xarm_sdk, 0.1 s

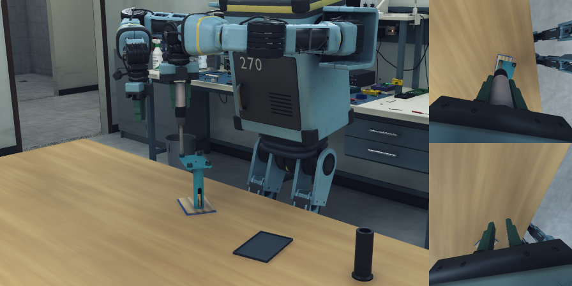R 365 -289 232, 0 0 -100, -87 -50 0, 24. L 374 -77 307, 0 1 -100, -87 50 0, 32. Base. Camera 1469 1200 650, -67 -69 -27, -72 70 -1
right.set_servo_cartesian([365.4, -289.1, 231.8, 179.9, 0.0, -60.0])
right.set_gripper_position(186)
left.set_servo_cartesian([373.8, -77.1, 307.0, 179.8, 0.3, -119.7])
left.set_gripper_position(248)
base.move(0.0, 0.0, 0.0)

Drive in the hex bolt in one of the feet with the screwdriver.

right.set_servo_cartesian([365.7, -289.1, 231.7, 179.9, 0.0, -59.9])
left.set_servo_cartesian([374.0, -76.9, 303.6, 179.7, 0.4, -119.7])
left.set_gripper_position(0)
base.move(-0.1, 0.1, 0.0)
